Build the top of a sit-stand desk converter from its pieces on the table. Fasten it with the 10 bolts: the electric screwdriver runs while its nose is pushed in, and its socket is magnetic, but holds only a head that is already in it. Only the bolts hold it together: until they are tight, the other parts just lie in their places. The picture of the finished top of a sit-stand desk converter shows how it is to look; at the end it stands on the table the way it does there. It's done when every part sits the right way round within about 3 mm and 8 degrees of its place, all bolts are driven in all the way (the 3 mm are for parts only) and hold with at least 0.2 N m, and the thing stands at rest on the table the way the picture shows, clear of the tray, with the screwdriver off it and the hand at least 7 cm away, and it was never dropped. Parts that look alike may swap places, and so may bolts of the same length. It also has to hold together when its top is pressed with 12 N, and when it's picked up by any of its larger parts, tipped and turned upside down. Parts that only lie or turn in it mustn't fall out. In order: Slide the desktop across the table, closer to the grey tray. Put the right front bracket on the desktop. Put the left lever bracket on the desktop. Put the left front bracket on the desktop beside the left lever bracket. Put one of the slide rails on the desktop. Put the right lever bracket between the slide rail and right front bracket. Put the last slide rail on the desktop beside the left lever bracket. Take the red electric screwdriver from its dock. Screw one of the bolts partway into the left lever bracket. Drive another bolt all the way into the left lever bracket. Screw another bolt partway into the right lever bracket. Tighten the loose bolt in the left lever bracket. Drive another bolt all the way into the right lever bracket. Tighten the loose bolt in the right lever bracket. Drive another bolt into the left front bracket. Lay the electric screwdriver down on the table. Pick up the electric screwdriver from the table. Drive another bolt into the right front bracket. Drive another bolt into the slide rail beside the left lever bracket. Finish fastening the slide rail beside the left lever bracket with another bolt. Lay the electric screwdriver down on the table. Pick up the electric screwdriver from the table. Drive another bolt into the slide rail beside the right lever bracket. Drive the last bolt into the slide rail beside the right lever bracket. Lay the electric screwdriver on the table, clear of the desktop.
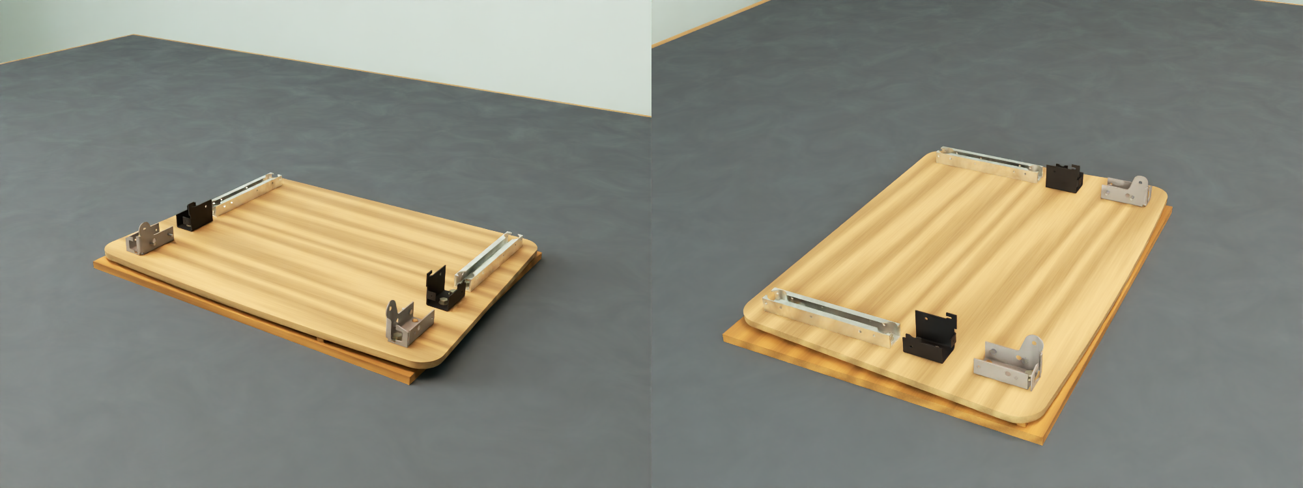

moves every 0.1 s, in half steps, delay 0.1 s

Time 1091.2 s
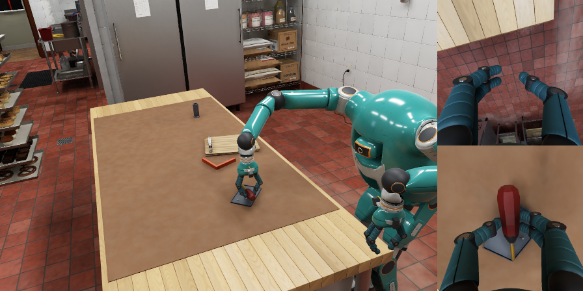C527 R517715559502599487401500483024t500479645i512521646m488521646e555637627 L611695449500600500600500507029t500524645i512478646m488477646e684626436

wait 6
Ri500482493
hold
hold
hold
hold
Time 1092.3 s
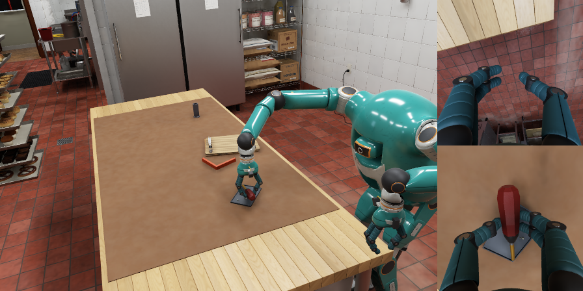C527 R517715559502599487401500483024t500479645i512521646m488521646e555637627 L611695449500600500600500507029t500524645i512478646m488477646e684626436

R489498500499510499500
R475498500497522500500
R467498502497526500500
R467496502497526500500
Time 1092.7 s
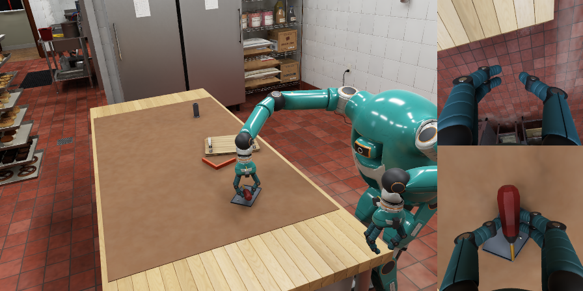C527 R512715559501599485400500496024t500479645i512521646m488521646e554638626 L611695449500600500600500507029t500524645i512478646m488477646e684626436

R477496497499518499500
R493498493500508500500
R503500489500504511500
R504500487500506525500
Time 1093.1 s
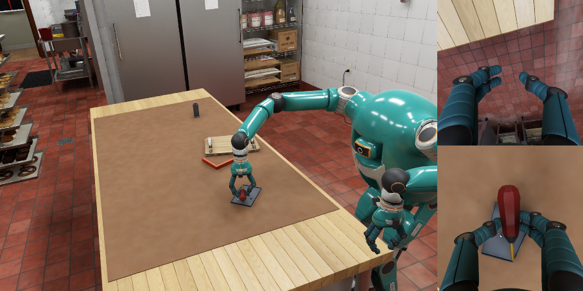C527 R510715558497599485400497505024t500479645i512521646m488521646e554638625 L611695449500600500600500507029t500524645i512478646m488477646e684626436

R506498486500510531500
R506498483502510530500
R503498489500506520500e503478494
hold
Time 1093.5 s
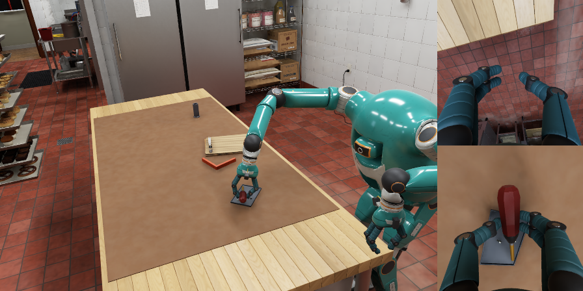C527 R510715555476596487403478511024t500479645i512521646m488521646e555633625 L611695449500600500600500507029t500524645i512478646m488477646e684625436

R500498500
hold
hold
hold
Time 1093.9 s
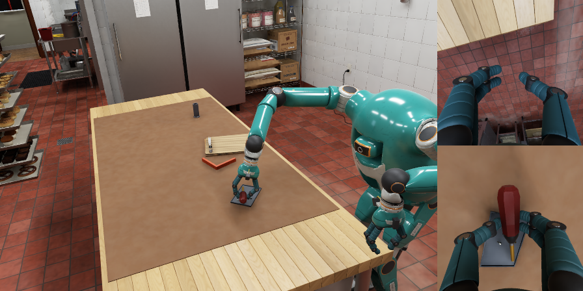C527 R510715555476596486403477511024t500479645i512521646m488521646e555632625 L611695449500600500600500507029t500524645i512478646m488477646e684625436

hold
hold
hold
hold
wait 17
